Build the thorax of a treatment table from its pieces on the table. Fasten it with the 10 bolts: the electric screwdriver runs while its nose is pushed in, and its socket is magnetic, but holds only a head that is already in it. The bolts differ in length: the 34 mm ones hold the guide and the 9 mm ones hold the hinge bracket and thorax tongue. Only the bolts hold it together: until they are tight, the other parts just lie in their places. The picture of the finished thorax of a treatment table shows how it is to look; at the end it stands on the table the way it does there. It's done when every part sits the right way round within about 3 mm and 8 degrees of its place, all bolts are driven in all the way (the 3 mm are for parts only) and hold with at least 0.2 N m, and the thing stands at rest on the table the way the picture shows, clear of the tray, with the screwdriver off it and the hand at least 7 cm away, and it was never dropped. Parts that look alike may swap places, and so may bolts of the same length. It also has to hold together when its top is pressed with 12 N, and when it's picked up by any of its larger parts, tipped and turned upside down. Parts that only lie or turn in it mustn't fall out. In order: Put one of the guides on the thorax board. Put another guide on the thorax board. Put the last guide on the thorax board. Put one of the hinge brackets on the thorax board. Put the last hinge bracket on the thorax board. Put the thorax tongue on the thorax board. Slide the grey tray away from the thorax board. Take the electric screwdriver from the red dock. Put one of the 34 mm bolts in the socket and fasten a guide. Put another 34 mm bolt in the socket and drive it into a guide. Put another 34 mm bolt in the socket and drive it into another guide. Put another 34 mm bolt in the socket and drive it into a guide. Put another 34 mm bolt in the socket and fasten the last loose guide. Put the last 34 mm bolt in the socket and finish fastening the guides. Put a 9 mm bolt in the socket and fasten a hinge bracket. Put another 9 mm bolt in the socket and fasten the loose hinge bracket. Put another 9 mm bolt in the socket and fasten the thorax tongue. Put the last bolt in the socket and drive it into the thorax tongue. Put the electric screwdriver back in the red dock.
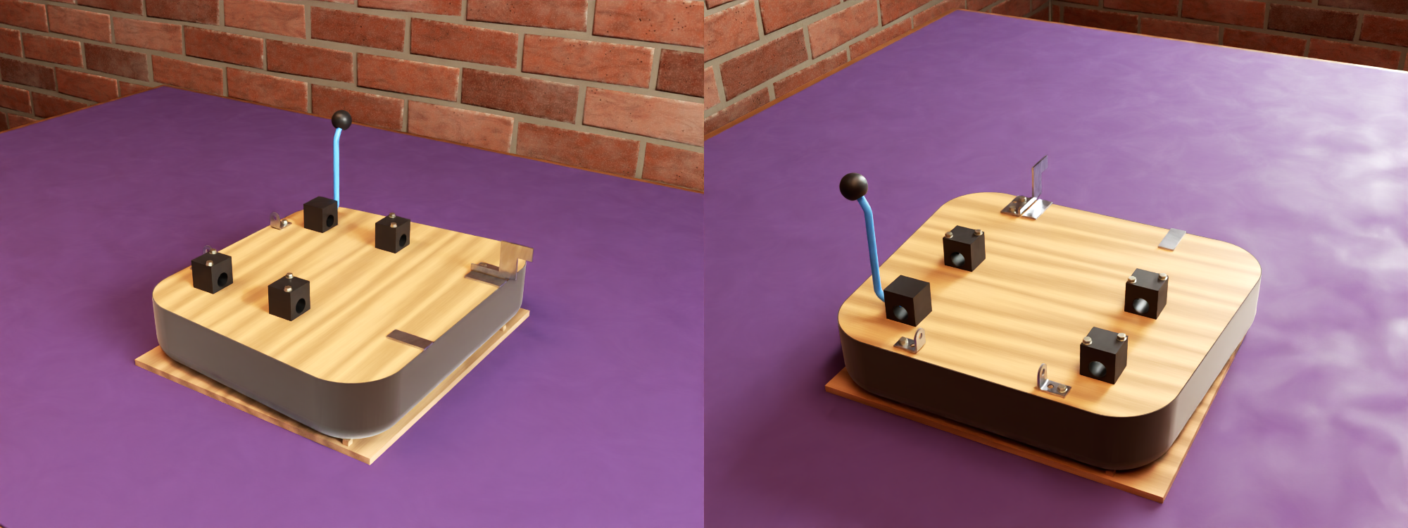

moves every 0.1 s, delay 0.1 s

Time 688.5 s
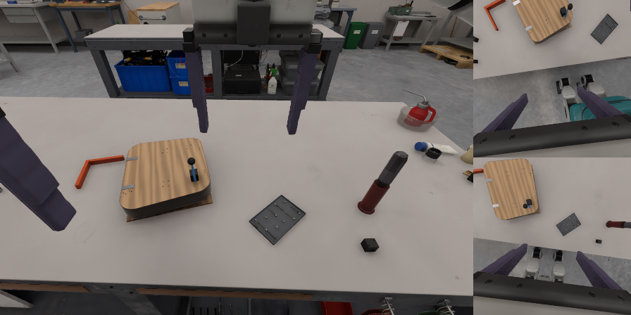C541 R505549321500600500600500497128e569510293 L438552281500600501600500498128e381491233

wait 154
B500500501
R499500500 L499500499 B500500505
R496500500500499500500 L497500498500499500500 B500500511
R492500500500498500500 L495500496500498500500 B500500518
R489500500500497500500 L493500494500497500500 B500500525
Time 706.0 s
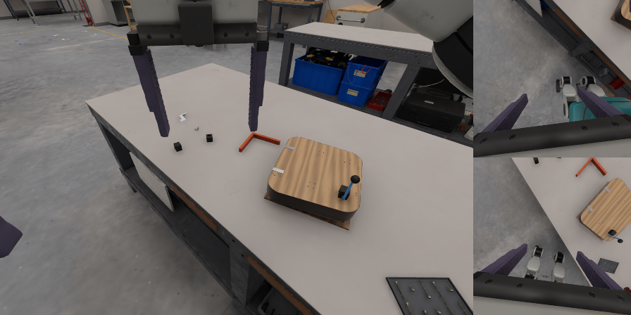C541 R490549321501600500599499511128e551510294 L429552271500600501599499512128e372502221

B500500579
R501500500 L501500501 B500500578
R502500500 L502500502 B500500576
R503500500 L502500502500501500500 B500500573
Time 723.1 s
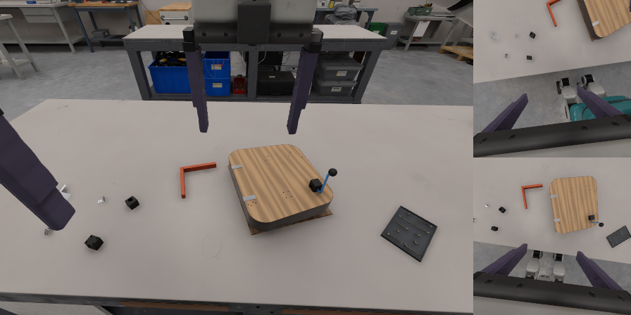C541 R506549321500600500600500497128e569511293 L438552281500600501600500498128e381491233

R516507499500504500500e518495495
R528511498500507499500e530492491
R537514496500509499500e538489486
R544516494500510499500e543493483
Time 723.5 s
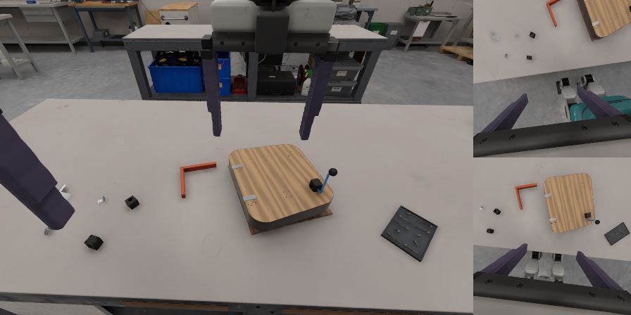C541 R515553320501600501599499489128e581507289 L438551281500600501600500498128e381491233

R547517493500511499490
R547518495500512499500
R546519496500512498481e537510484
R544520495500511498500
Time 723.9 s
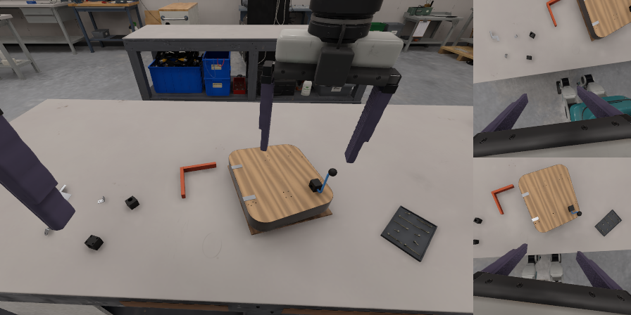C541 R535561318502600501596498472109e600511282 L438552281500600501600500498128e381491233

R544521495500511498490
R544521497500511498500
R545520497500511498490
R545520496500511498500e528513476
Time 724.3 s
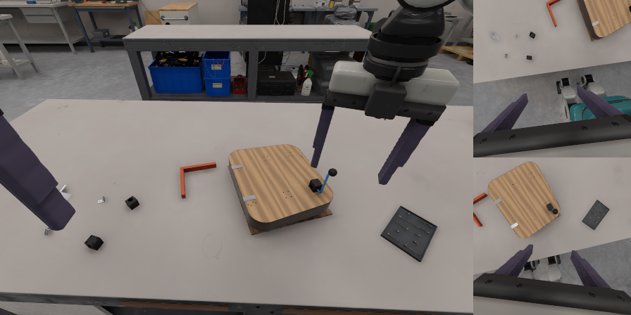C541 R555571316505600501590496456090e615517273 L438552281500600501600500498128e381491233

R545521495500512498490
R545521496500512498500
R546520496501511499491
R546518496501511499500
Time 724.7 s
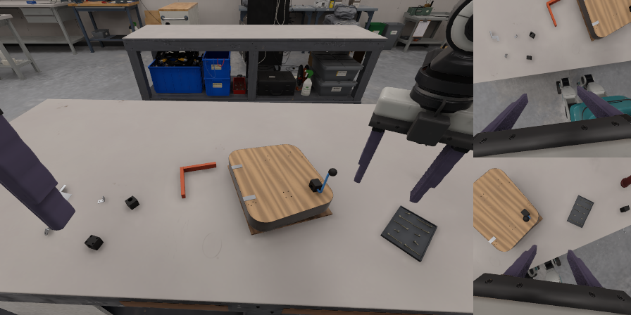C541 R575580314507600500580495441070e626524261 L438551281500600501600500498128e381491233

R546518496501511498494
R545519496501511498500e514511475
R545520496501511498500
R546520495501511498500
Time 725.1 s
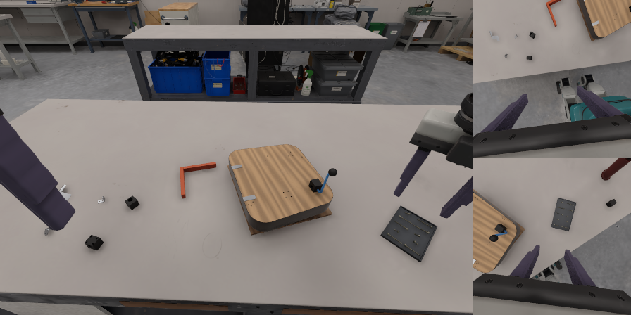C541 R596589312509600501569495428064e633531249 L438552281500600501600500498128e381491233

R547520494501511498500
R547520494501511498500
R547520495501512498500
R546520496501512498500
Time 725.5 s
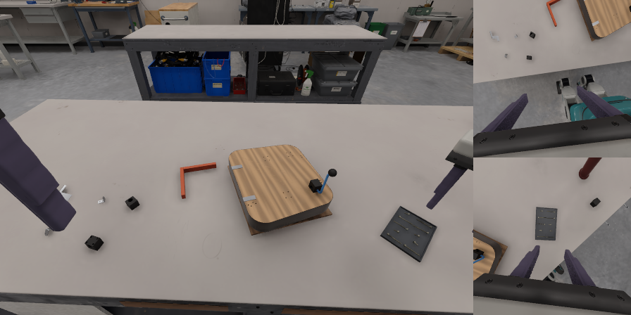C541 R617598310511599500555494417064e637536239 L438552281500600501600500498128e381491233

R545520496502511498500
R545520495502511498500
R545519495502511498500
R546520496502511498500
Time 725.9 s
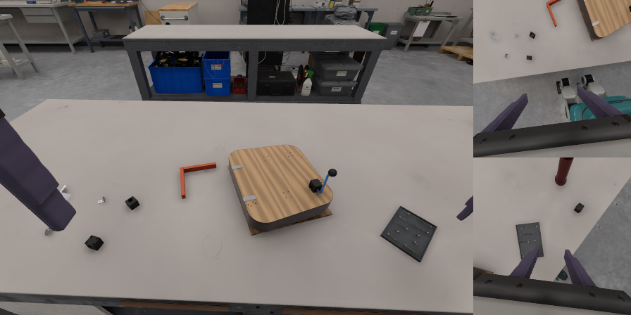C541 R637607308513599500539495408064e638539233 L438552281500600501600500498128e381491233

R546520497502511498500
R544518498502511498500
R544518498502511498500
R545519496502511498500
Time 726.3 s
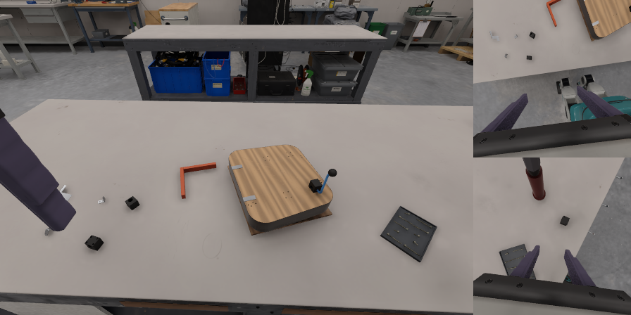C541 R657616306515599500523497403064e638540233 L438552281500600501600500498128e381491233

R544519495502511498500
R541518496502510498500e498499510
R532513498502507499500 Le500501500
R519507499502504499500e499500506
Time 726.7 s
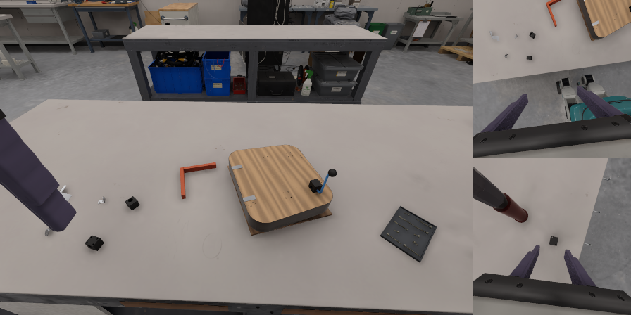C541 R676624304517599500507499400064e637542237 L438553281500600501600500498128e381492233

R508504500501502499500 Le501502499
Re500498501
Le500502500
hold
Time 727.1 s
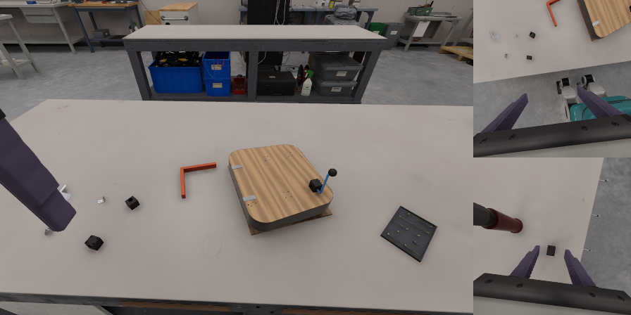C541 R680626304518598501504500400064e637542237 L438552281500600501600500498128e381492233

hold
R500499500
hold
hold
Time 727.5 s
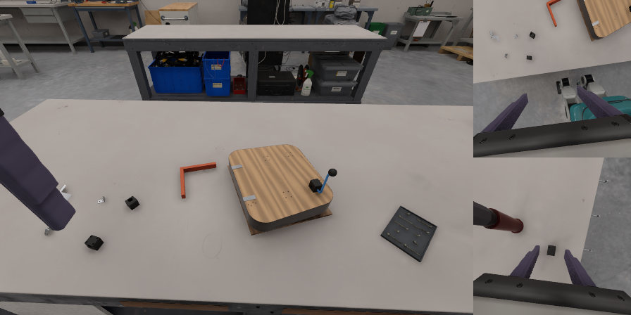C541 R680625304518598501504500400064e637542237 L438552281500600501600500498128e381491233

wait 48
R500501500500500500495e500496502
R499503500
R498506500500501500478
R497511500
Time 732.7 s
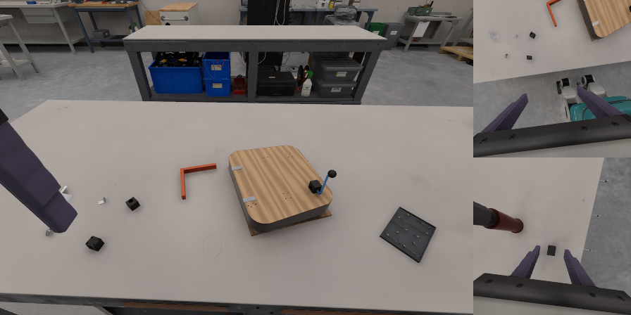C541 R679627304518598501504500400049e637542238 L438553281500600501600500498128e381492233

R497514500500501500491
R497515500
R498514500
R500512500
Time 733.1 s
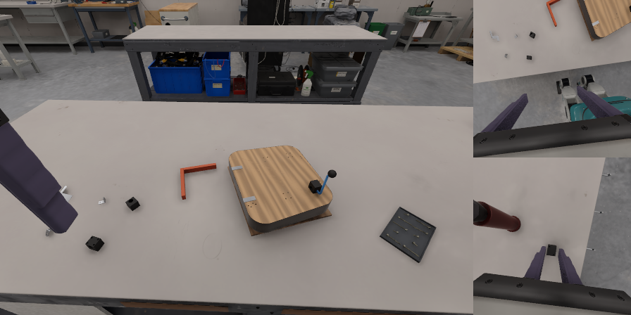C541 R678633304518598500503500400033e636543239 L438553281500600501600500498128e381491233

R502510499
R502508499
R501505499
R500502500
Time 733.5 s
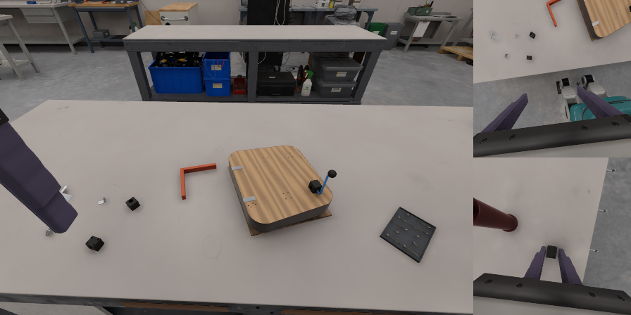C541 R679637303518598500503500400033e636544240 L438553281500600501600500498128e381491233

hold
R500500500500500500467
R500500500
hold
hold
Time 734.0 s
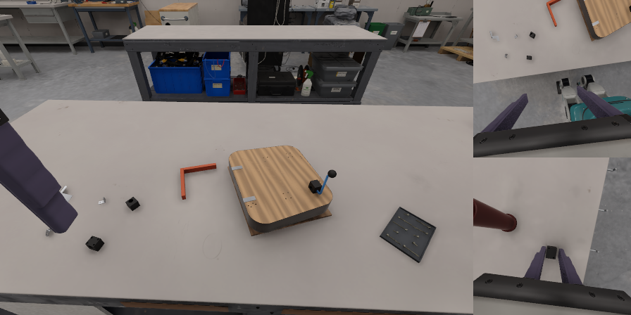C541 R679637304518598500503500400023e636544240 L438553281500600501600500498128e381491233

hold
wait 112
R500497500
R500493500
R499484501500499500500
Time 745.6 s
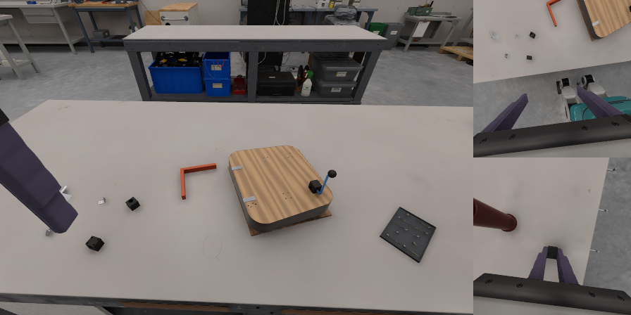C541 R679637303518598500503500400023e636544240 L438553281500600501600500498128e381491233

R497474503500498500500
R494465505499495501500
R491459507498492501500
R490456510498489501500
